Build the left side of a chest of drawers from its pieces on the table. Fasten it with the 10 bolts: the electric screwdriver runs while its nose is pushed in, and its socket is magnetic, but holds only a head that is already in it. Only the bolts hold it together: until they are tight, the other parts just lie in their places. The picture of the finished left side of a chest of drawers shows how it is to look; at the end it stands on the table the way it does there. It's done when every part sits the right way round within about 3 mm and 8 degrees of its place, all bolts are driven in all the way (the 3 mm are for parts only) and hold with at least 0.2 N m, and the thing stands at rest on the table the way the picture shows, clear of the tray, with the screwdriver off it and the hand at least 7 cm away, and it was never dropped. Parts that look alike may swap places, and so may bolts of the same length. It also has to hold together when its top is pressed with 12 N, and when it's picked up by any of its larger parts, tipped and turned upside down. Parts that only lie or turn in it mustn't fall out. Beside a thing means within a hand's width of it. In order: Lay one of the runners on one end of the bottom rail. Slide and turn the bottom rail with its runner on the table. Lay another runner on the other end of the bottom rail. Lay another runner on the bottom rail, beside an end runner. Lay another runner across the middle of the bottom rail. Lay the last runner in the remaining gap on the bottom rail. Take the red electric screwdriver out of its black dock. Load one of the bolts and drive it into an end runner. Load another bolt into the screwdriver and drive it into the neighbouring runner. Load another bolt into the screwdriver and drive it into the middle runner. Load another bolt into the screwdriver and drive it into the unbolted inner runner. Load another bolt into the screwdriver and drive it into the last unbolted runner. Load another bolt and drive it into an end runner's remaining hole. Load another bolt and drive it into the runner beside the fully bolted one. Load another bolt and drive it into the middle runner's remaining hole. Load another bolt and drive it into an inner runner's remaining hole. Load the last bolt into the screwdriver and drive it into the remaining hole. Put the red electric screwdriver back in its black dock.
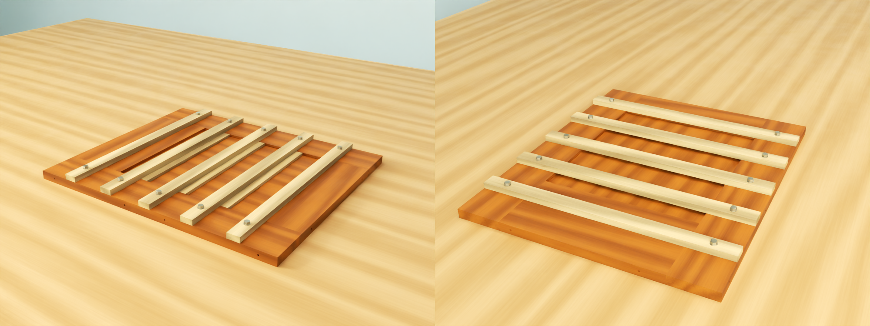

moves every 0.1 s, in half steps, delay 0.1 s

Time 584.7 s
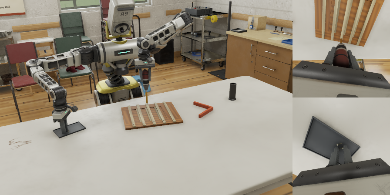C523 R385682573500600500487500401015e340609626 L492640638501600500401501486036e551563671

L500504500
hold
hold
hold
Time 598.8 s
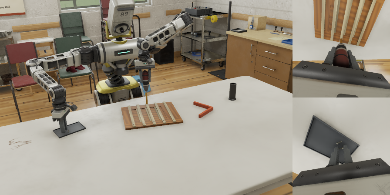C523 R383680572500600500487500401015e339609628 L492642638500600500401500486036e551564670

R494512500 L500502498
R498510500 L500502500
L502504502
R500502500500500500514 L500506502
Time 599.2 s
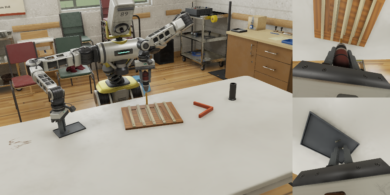C523 R382682572500600500487500401015e339609628 L491642638500600500401500486036e552564670

R500502500500500500505 L498508502
L498508500
L498508498
R500492500500504500500 L500506498
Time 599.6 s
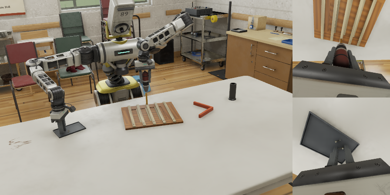C523 R382682572500600500487500401020e339609628 L491643638501600499401501486036e551564670

R500478500500508500500 L502506500
R502474500500528500500
R502486502500558500500
R502498502500580500490 L500508500
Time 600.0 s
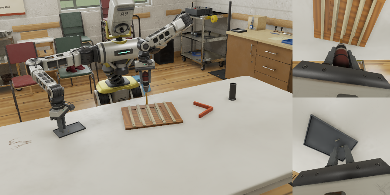C523 R382678573500600500471500404020e339609628 L491643638500600500401500486036e551564670

R500502504500590500500
R502502504500594500500
R502500504500594500500
R502500504500592500500
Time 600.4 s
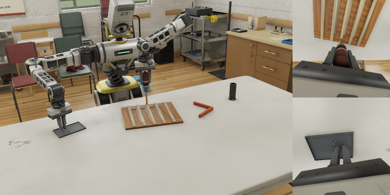C523 R383678574500600500413500451010e338609629 L491644638501600500401501486036e551565670

R500502504500592500500
R502502502500578500500 L500508500
R502500502500558500500
R500500502500534500500
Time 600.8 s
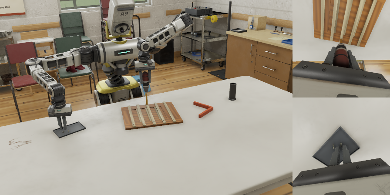C523 R383679574500600500400500503010e338609629 L491644638501600500401501486036e551565670

R500500500500514500500
R500502500
hold
R500500500 L500508500
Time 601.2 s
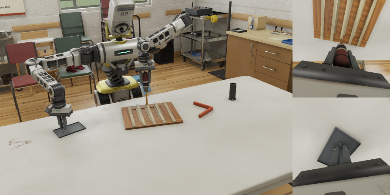C523 R383679574500600500401500513010e338609629 L491644638501600500401501486036e551565670

hold
hold
hold
hold
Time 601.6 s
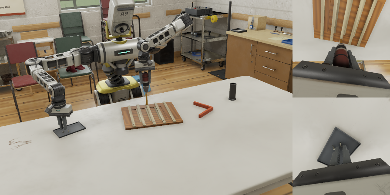C523 R383679574500600500401500513010e338609629 L491644638501600500401501486036e551565669

hold
hold
L502508500
hold
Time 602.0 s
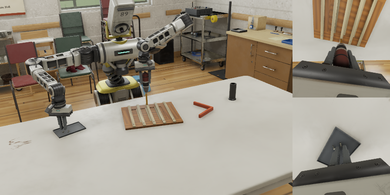C523 R383679574500600500401500513010e338609629 L491644638501600500401501486036e551565669

hold
hold
hold
hold
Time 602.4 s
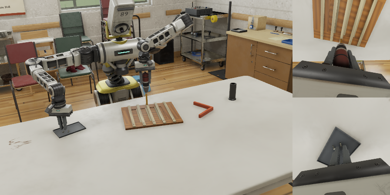C523 R383679574500600500401500513010e338609629 L491644638500600500401500486036e551565669

L500508500
hold
hold
hold
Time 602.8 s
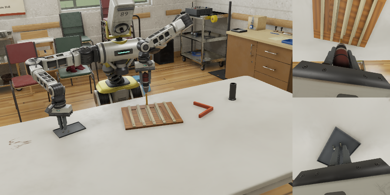C523 R383679574500600500401500513010e338609629 L491644638501600500401501486036e551565669

hold
hold
hold
hold
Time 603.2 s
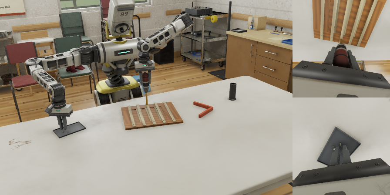C523 R383679574500600500401500513010e338609629 L491645638501600500401501485036e551565669

hold
hold
hold
hold
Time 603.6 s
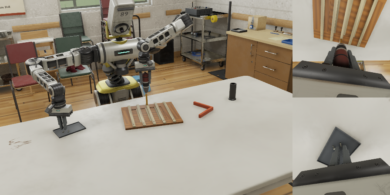C523 R383679574500600500401500513010e338609629 L491645638501600500401501485036e551565669

hold
hold
hold
hold
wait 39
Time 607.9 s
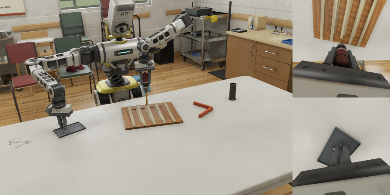C523 R383679574500600500401500513010e338609629 L491645638501600500401501486036e551565669

hold
hold
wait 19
R500502500500500500504
R500504500502502500500
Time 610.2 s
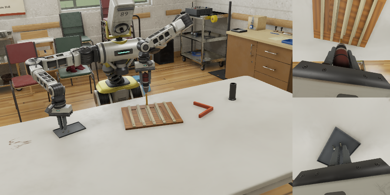C523 R383679574500600500401500513011e338609629 L491645638501600500401501486036e551565669

R500508500502502500497
R500510500
R500510500
R500508500
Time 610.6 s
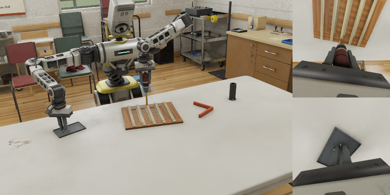C523 R383680574500600500401500514011e338609629 L491645638501600500401501486036e551565669

R500508500
R500506498
R500506498
R500506500
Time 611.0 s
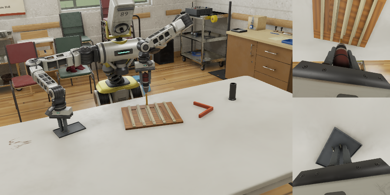C523 R383682574500600500401500514011e339609628 L491645638501600500401501486036e551565669

hold
R500504500
R500504500500500500489
hold
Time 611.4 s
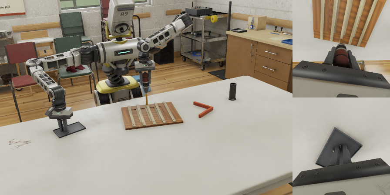C523 R383682574500600500401500514001e339609628 L491644638501600500401501486036e551565669

hold
hold
hold
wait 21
R502490502502496500500
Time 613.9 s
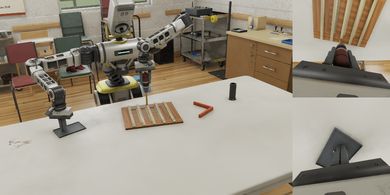C523 R383682574500600500401500514002e339609628 L491645638501600500401501486036e551565669

R504468504502490498500
R527458508502476492500
R559464520505458486500
R588478529505446480500
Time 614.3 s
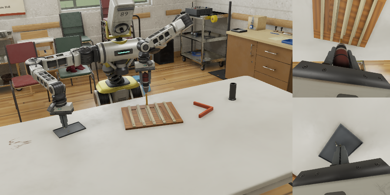C523 R392674578507600504401508490002e339609628 L491645638501600500401501486036e551565669

R600492532503442476500
R602498534501442476500
R602498536498442474500
R604498536496442472500
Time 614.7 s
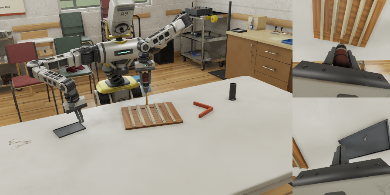C523 R412674584521597509415523453002e343611623 L491645638501600500401501486036e551565669

R604498534494442472500
R604500534490444471500e532514466
R602500534488444471500
R602498536486446469500
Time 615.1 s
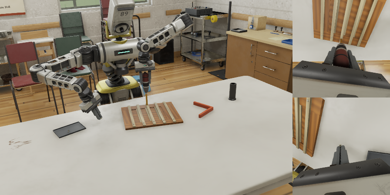C523 R437673593538591516455534417002e350615615 L491644638501600500401501486036e551564669

R602500536484448469500
R602498534482448467500
R604498534480448467500
R604500534478450465500e554530469
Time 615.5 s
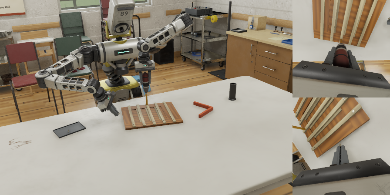C523 R457673600550584522493529404002e360622608 L491645638501600500401501486036e551564669

R604498534476452465500
R602498532474454465500
R598498532474458465500
R574510524480470473500
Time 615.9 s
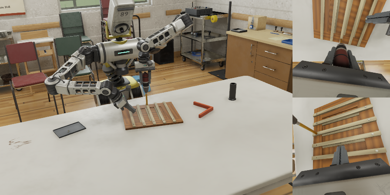C523 R482673609563573527536504407002e374630602 L491644638501600500401501486036e551565669

R537526512489484485500
R510530505
R502522500
R500512500
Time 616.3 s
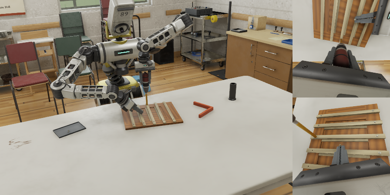C523 R485677609565570528540499408002e377634603 L491644638501600500401501486036e551565669

hold
hold
hold
hold
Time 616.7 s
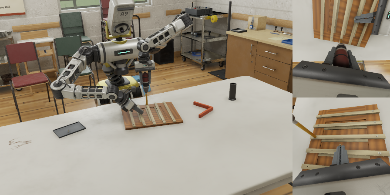C523 R485677609566570528540499408002e377634603 L491645638501600500401501486036e551565669

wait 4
L500500500
L500494500
L500490500
L502482500
L500466500
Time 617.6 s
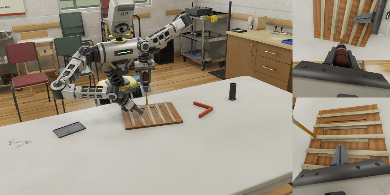C523 R485677609566570528540499408002e377634603 L491643638501600499401501486036e551564670

R498504498 L504454492498500506500
R496484498 L517442477493500516500
R492460492 L528440460488500529500
R481440479500500500500 L537452448484500539500
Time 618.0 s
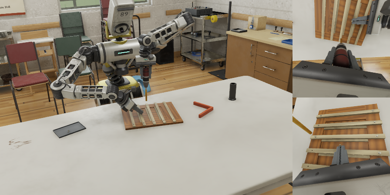C523 R484674609565571528539500408002e377632602 L494632634492600496401491486036e559566678

R478442471 L544466437481500547500
R489464481502500498500 L548472431479500549500
R500486492 L542482435481500543500
R502498496 L517506447486500531500e521542509
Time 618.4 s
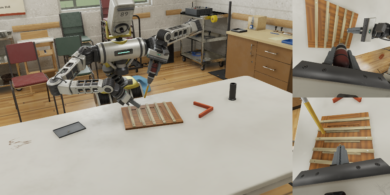C523 R481665605566570528539500408002e374628602 L504625621458589482411456490036e571581688

L496524460491500519500
L485528479496500508500
L485524491498500504500
L490510499
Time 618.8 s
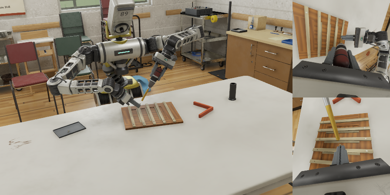C523 R482664604566570528539500408002e374628602 L503630613448582478417445493036e572585685

hold
hold
L500498500
hold
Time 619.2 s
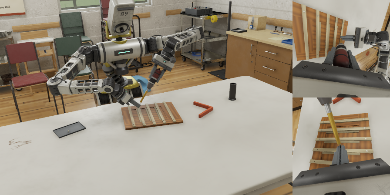C523 R482665604566570528539500408002e374628602 L502631613447582478417445493036e572585685

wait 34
R500496502
R500492504
R500490504
R502492502 L500498500500498500500
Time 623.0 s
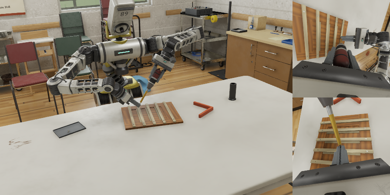C523 R482663605566570528539500408002e374628602 L502631613447582478417445493036e572585685

R504496500 L502498500508486504500
R504498498 L502498500519470509500
R502498500 L500500500525462511500
R500500504 L500500502527460512500
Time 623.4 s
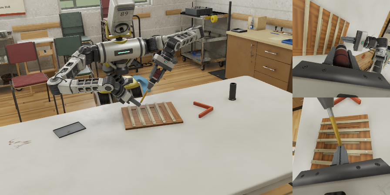C523 R482663605566570528539500408002e375628601 L502631613447582477425443467036e571584686

R500498504 L500500502527460512500
R498496502 L498500500527460510500e494482502
R498496500 L498500500527458510500
R502496500 L500500500527458510500
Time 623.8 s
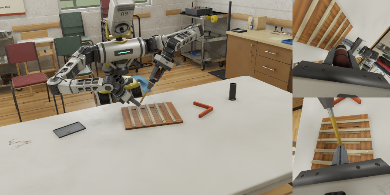C523 R482663605566570528539500408002e374628601 L502631613447582478443446438036e571581686

L500500500525460511500
L500502500525460513500
R502498500 L498502502527458512500
L498500502527458510500
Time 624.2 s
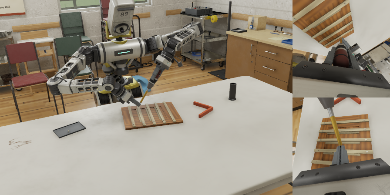C523 R482663605566570528539500408002e375628601 L503631614447582477475459412036e570579687

L498500500527460510500
L498500500527460512500
L500502500527460512500
L498500502525460511500
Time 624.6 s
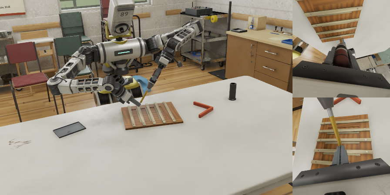C523 R482663605566570528539500408001e375628601 L503631614447582477502475403036e569576687

L498500502527458510500e490478503
L500500500527458510500
L500500500527460510500
L500500500527460510500
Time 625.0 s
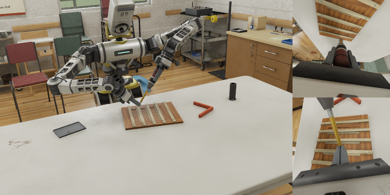C523 R482663605566570528539500408002e375628601 L503631614447582477538498407036e567572688

L498500500518472507500
hold
L500500500500498500500
L500500502
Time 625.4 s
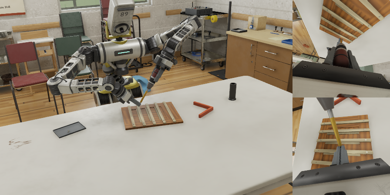C523 R482662605566570528539500408002e375628601 L502631614447582477546504411036e566571688

L500500502500500500500
hold
L500498500
hold
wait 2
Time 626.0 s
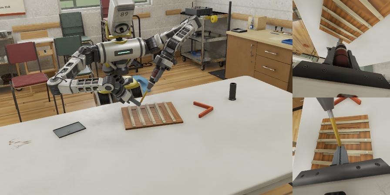C523 R482662605566570528539500408002e375628601 L502631614447582477546504411036e566571688

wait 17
R498502500
L500498500490518495500
L502498500475540489500
L502498500467552486500
L502498500463556484500
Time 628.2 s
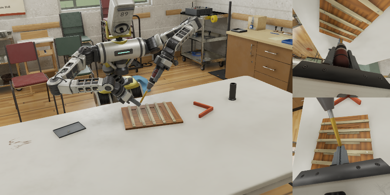C523 R482663605566570528539500408001e375628601 L502631614447582477528491404036e568574687

L502498500463556484500
L502498500465556484500
L502496500475540489500
L502496500490516495500
